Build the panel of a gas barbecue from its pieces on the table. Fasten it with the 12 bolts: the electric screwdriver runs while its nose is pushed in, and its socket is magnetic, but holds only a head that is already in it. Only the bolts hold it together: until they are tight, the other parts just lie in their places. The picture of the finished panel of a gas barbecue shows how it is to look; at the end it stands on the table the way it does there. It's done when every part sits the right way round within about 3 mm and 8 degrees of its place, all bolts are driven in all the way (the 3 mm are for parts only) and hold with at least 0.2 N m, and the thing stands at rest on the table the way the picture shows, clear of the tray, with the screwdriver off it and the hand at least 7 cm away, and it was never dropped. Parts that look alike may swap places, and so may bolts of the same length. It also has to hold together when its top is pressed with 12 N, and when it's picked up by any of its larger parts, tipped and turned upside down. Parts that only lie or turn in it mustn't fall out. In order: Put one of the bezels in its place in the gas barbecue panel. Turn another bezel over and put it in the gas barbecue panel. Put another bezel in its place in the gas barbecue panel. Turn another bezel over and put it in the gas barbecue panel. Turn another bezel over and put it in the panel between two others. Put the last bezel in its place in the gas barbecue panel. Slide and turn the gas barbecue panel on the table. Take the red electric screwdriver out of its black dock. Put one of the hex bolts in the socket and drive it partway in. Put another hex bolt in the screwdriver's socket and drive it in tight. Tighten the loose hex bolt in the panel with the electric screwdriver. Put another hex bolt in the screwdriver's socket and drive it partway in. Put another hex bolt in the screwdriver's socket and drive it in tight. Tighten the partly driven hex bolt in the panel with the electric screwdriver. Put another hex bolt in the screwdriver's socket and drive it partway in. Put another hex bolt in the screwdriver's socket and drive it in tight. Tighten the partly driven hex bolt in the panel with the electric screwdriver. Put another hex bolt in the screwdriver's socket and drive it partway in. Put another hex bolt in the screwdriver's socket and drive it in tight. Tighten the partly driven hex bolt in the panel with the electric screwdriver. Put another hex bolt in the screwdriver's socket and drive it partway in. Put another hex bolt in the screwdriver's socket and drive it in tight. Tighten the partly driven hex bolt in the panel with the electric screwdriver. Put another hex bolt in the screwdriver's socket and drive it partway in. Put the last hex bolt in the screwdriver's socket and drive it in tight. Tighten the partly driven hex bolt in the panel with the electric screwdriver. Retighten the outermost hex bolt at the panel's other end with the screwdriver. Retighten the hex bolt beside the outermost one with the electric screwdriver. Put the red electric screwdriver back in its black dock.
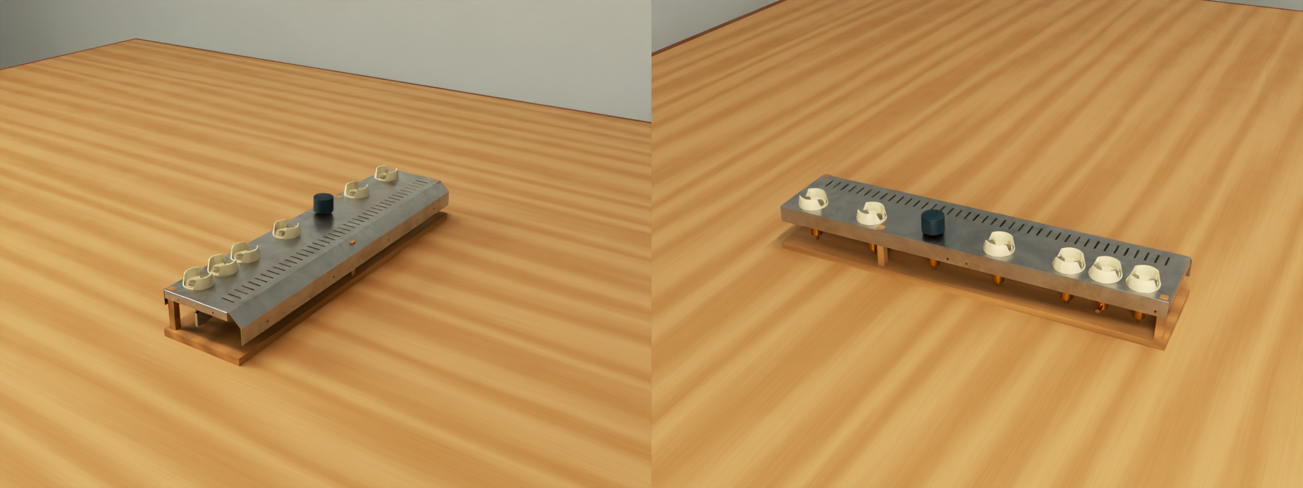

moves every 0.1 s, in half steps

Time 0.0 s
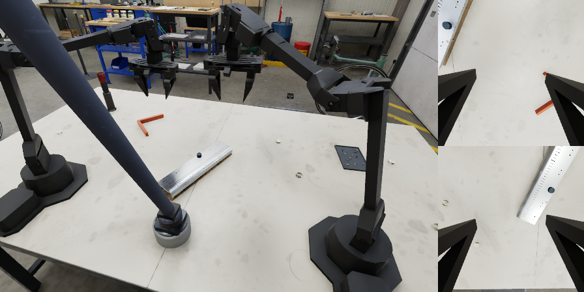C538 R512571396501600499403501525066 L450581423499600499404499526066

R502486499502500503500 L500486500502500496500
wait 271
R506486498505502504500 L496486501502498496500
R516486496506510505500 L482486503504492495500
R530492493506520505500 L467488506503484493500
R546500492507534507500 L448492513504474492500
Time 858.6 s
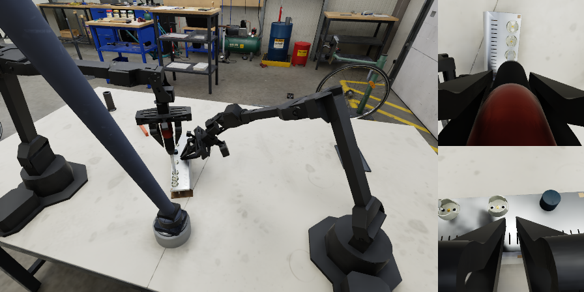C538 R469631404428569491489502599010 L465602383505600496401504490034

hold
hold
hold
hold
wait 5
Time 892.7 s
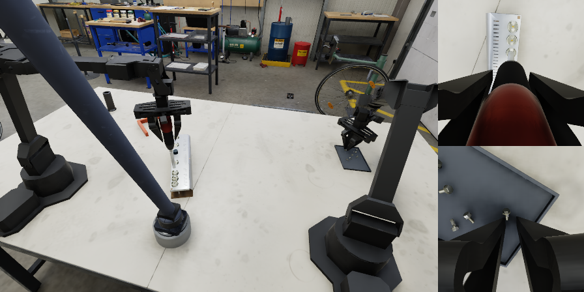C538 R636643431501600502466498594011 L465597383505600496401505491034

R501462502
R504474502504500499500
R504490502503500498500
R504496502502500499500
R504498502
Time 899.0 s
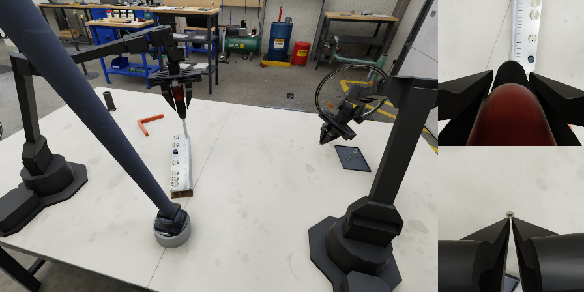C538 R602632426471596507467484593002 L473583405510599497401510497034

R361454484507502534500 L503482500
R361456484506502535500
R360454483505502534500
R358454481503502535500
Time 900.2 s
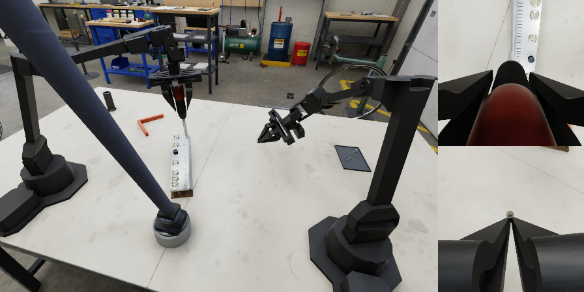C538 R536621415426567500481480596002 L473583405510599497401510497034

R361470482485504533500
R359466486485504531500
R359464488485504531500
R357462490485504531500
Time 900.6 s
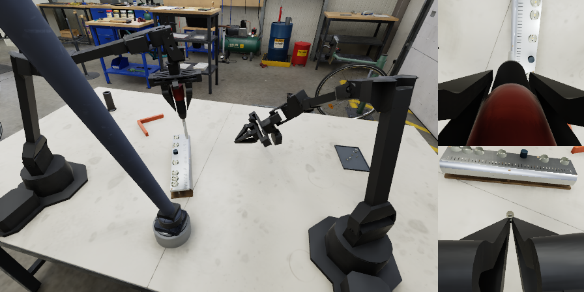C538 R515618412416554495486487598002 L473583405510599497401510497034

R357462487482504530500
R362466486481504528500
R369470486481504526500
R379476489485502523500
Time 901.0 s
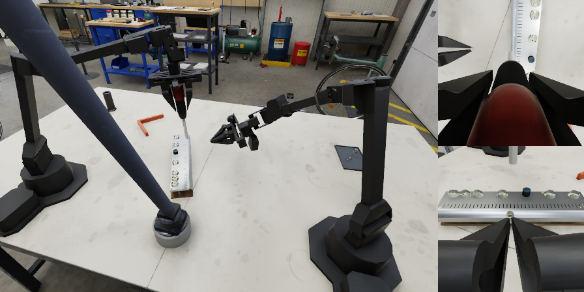C538 R494615409409541491488497599002 L473583405510599497401510497034

R391480492488502518500
R405486494492502516500
R423490496
R440492499499502508500
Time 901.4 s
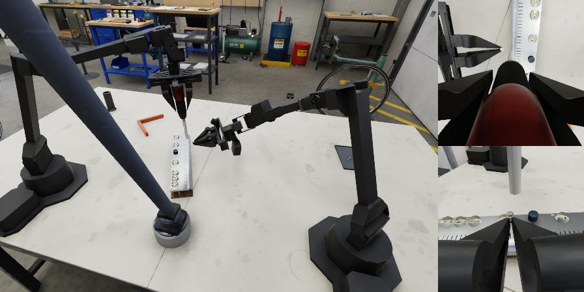C538 R480616407407535489488501599002 L473583405510599497401510497034

R457490502
R469488505
hold
hold
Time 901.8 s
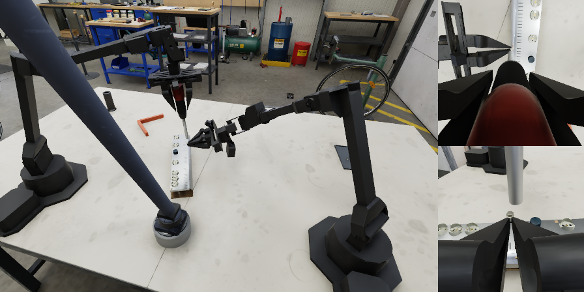C538 R476617406407534489489502599002 L473583405510599497401510497034

hold
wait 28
R494480505
R497464510504502505500 L500476500501500494500
R499450513506500505500 L500472500501500492500
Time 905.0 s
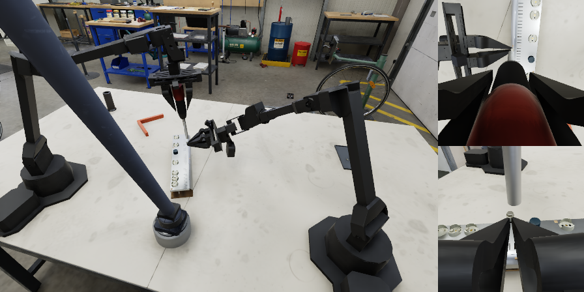C538 R475617407407534489489503599002 L473583405510599497401510497034

R501444514
R501440514 L500472500
R501440512
R499438508
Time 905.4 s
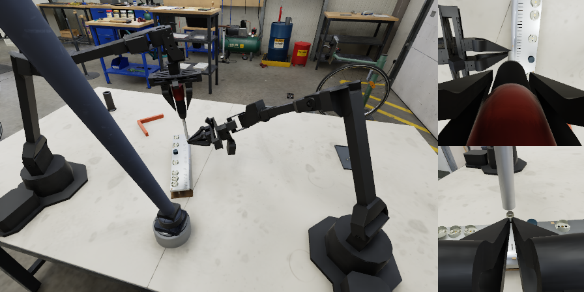C538 R476615408407534489489503599002 L473583405510599496401510497034

R497440507
R496440505
L499472498503502493500
R496448505 L497472500503504493500
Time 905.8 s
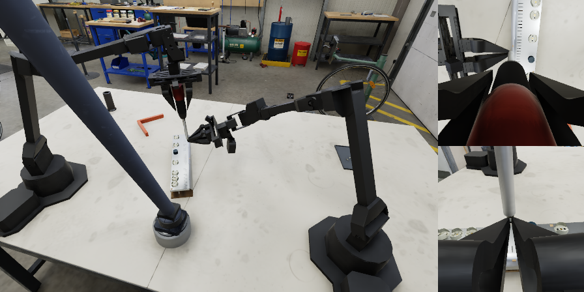C538 R476613408407535489489503599002 L473583405511599497401510497034

L498472497503510493500
R495450506509500509500 L499472496501510492500
L500472497501498492500
R495448506 L500472497499482491500
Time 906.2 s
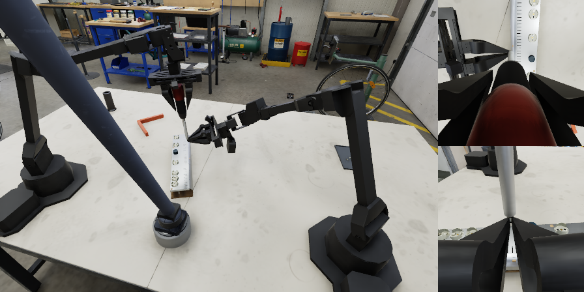C538 R476613408407534488489503599002 L473583405510599497401510501034

L502472499500470493500
L500474500500468493500
L497474500501480494500
R494450505 L496474498503498493500
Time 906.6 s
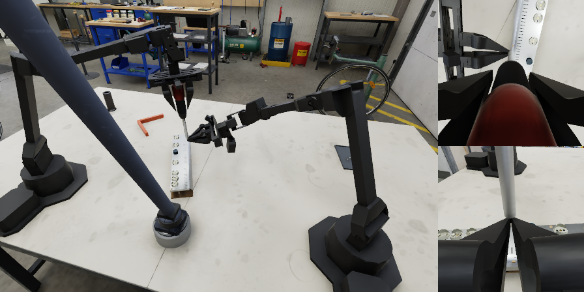C538 R476613408407534488489502599001 L473583405510599497402510484034

R495450504 L495474496503518493500
L495474494504532492500
L498474494504536492500
L500472493503530490500
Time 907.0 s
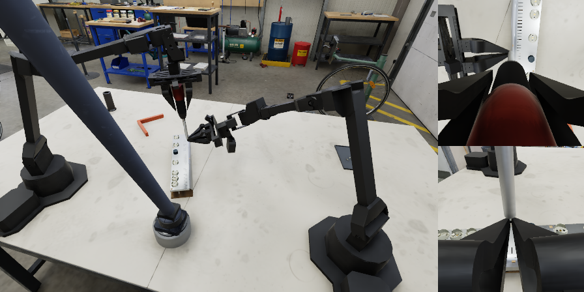C538 R476613408407534488489502599002 L473583405510599497401510500034

L501472494501508492500
R494450505509502509500 L502472499500486490500
L500472500500470493500
L498474501499468496500
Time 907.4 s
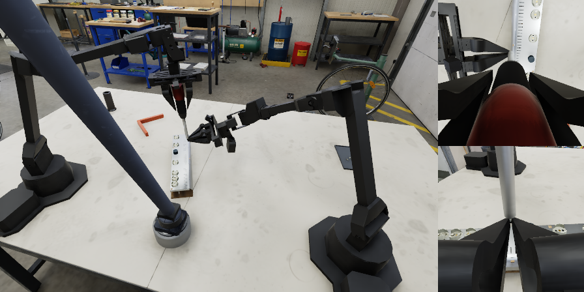C538 R476613408407534489489502599001 L473583405511599497401510493034

R492448503 L496474498501488494500
R494448502 L496476495504514495500
R494448502 L499478496505534494500
R494446502507500510500 L501478494504540492500
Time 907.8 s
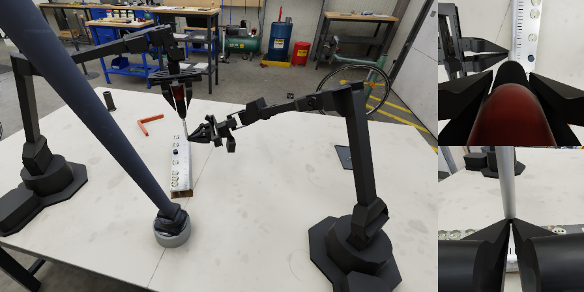C538 R476613408407534489489502599001 L473583405510599497401510496034

R494444502 L501478494504532492500
R494442502 L501480494
L501480494500494493500
L501480494496470495500
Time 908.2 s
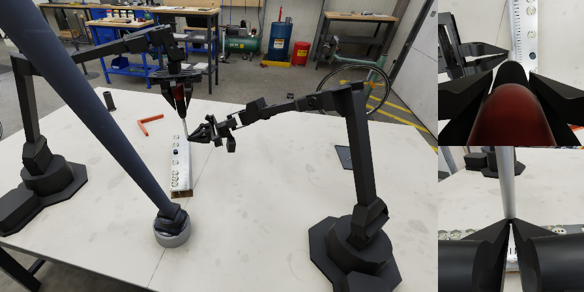C538 R476613408407534489489502599002 L473583405511599497401511506034

L501480494495448496500
L498480494493442497500
L498480494495464496500
L501480494499490496500
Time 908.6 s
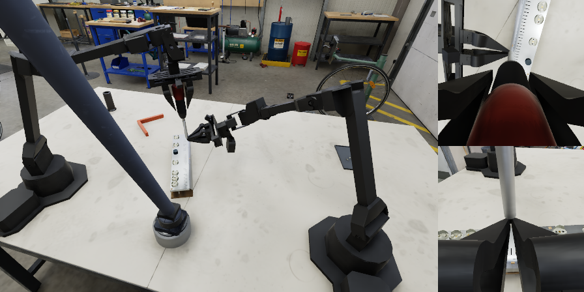C538 R476612408407534489489502599001 L473583405510599497403509479034

hold
R495444504 L499480496501506494500
R496450505507500507500 L500476497
R498456504 L500474497501504492500
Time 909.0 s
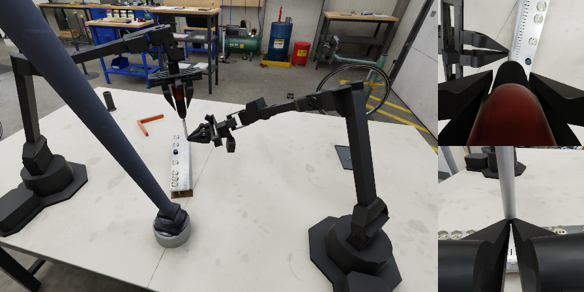C538 R476612408406534489489502599001 L473583405510599497402509481034

L500472497501502492500
hold
hold
hold
L500474497
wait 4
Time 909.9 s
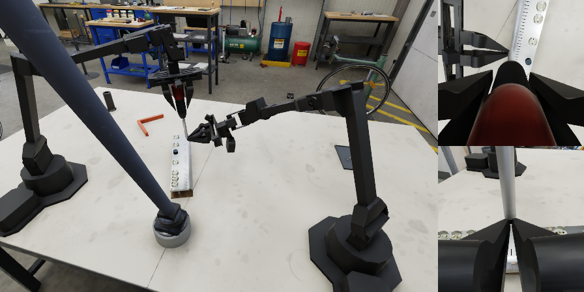C538 R476612408406534489489502599001 L473583405510599497402510481034

hold
hold
hold
hold
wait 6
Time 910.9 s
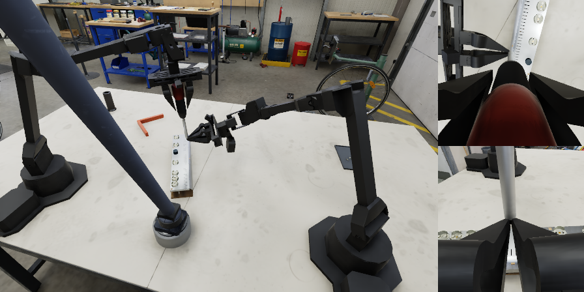C538 R476612408406533489489501599001 L473583405510599497402510481034

hold
hold
hold
hold
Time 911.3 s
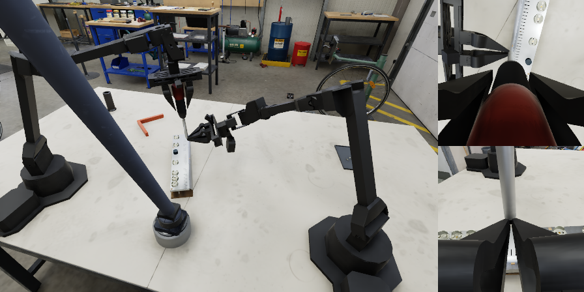C538 R476612408406533489489501599001 L473583405510599497402510481034

hold
hold
hold
hold
R498460504506500505514
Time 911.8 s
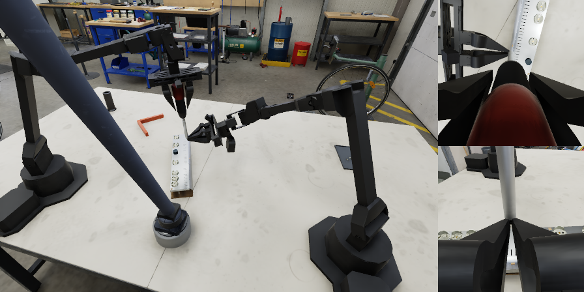C538 R476612408406533489489501599003 L473583405510599497402510481034

R498460504506500505508
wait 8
R498462504
R498474504504502505500 L500476497
R497490502501502502500 L503476498501500494500
R500498503
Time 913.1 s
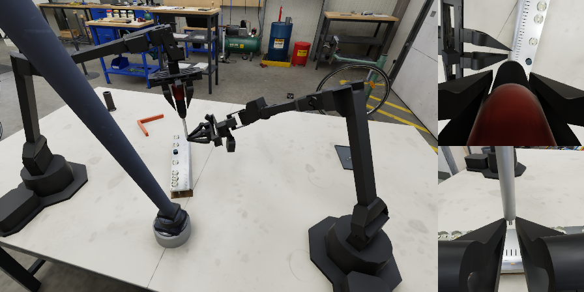C538 R476612408406533489489502599008 L473582405511599497402510481034

R500502503 L500472497
R497504502502500499500 L496466495501500492500
R491506501501500494500 L493456490503500490500
R485508496504500485500 L489462481503502490500
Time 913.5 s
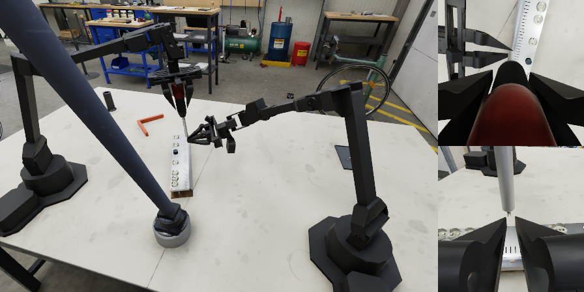C538 R476614408407535489489502599008 L473582405511599497402510481034

R479512491506500474500 L483474470503504493500
R469520485509498464500 L476488453501508494500
R467528485510498456500 L473506438502510496500
R466532487513498456500 L471518429500512497500
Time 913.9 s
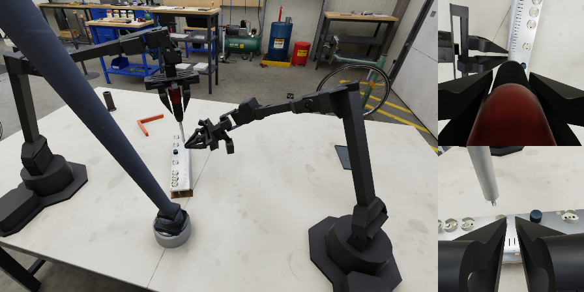C538 R473620406415552489490505599008 L470584400509600496402508484034

R469536491512498459500 L471528425500512497500
R476536498511498470500 L473532431500510497500
R482532503509498481500 L475532444502508496500
R490524507 L482524461
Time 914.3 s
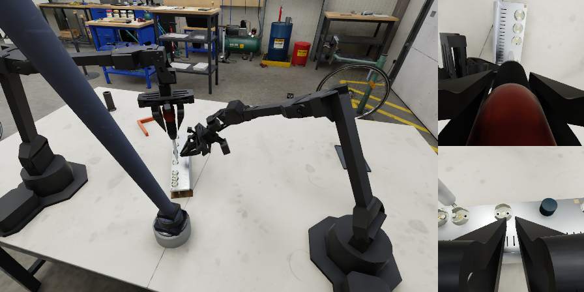C538 R469628403428568490490504599008 L466594389505600496401504490034

R493514510 L487514475501504492500
R493502510506500501500 L493502487
R491496509 L498490497
L502482499
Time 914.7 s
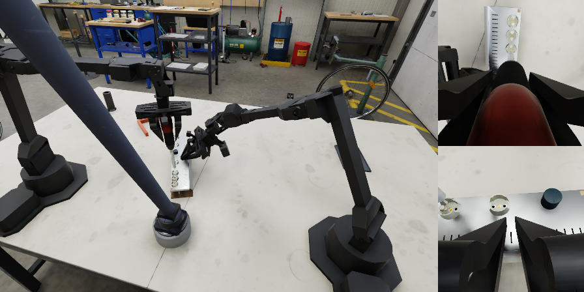C538 R469631404429570490490503599008 L465600386504600496400504491034

R492492506
hold
hold
L499472498
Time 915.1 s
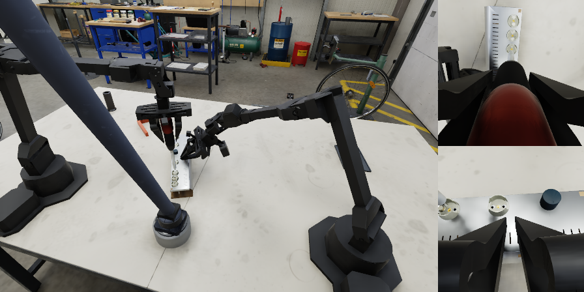C538 R469631404429570491490503599008 L465600386505600496400504491034

hold
hold
hold
hold
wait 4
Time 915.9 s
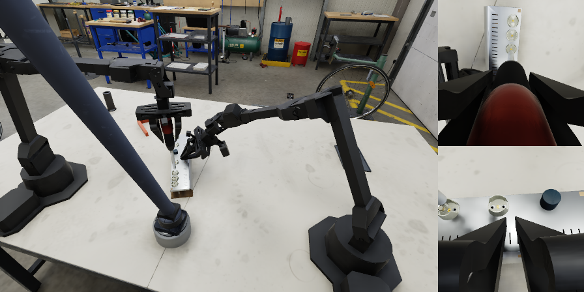C538 R469631404429570491490503599008 L465600386505600496400504491034

hold
hold
hold
hold
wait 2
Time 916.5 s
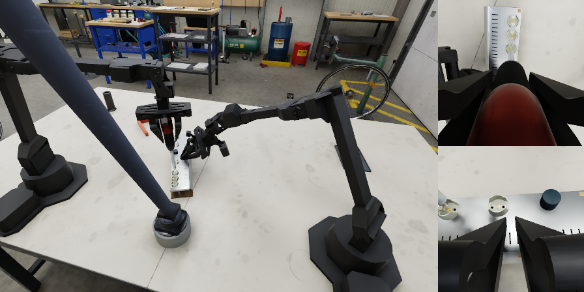C538 R469631404429570491490503599008 L465600386505600496400504491034

hold
hold
hold
hold
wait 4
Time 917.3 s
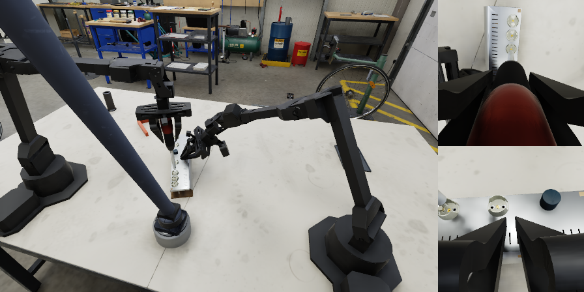C538 R469631404429570491490503599008 L465600386505600496400504491034

hold
L502472499
L501480502500500493500
L501488504500498493500
L501490504
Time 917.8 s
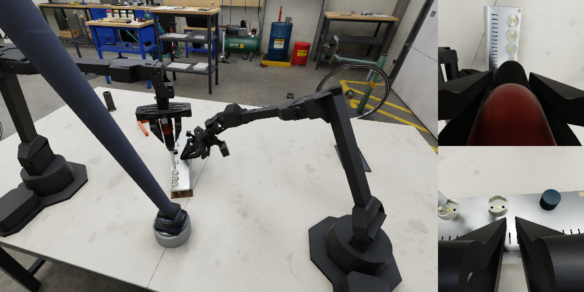C538 R469631404429570491490503599008 L465601386505600496400504491034

hold
hold
hold
hold
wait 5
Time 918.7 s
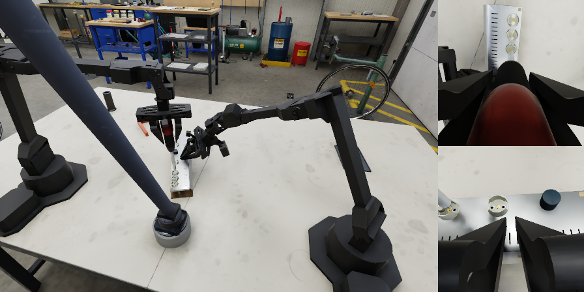C538 R469631404429570491490503599008 L465602386505600496401504491034

hold
hold
hold
hold
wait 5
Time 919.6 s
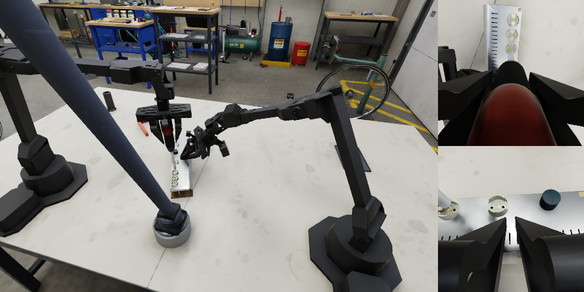C538 R469631404429570491490503599008 L465602386505600496401504491034

hold
hold
hold
hold
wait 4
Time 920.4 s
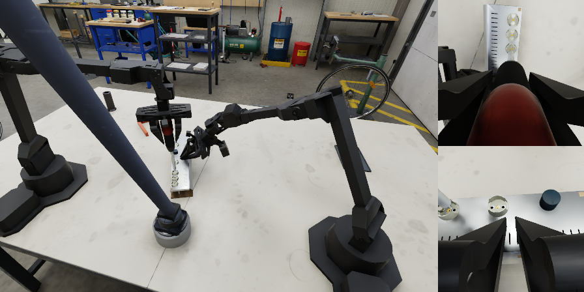C538 R469631404429570491490503599008 L465602386505600496401504491034

hold
hold
L501482502
L501484502
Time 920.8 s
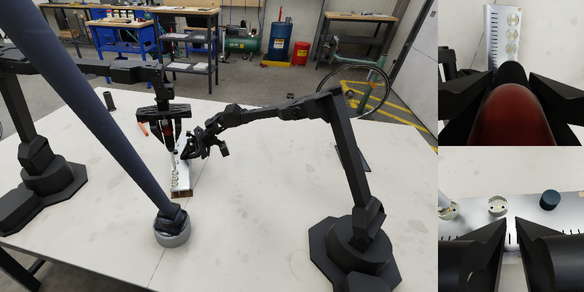C538 R469631404429570491490503599008 L465602386505600496401504491034

hold
hold
hold
hold
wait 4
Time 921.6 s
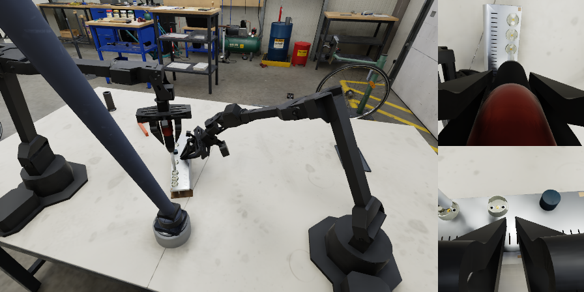C538 R469631404429570491490503599008 L465602386505600496401504491034

hold
hold
hold
hold
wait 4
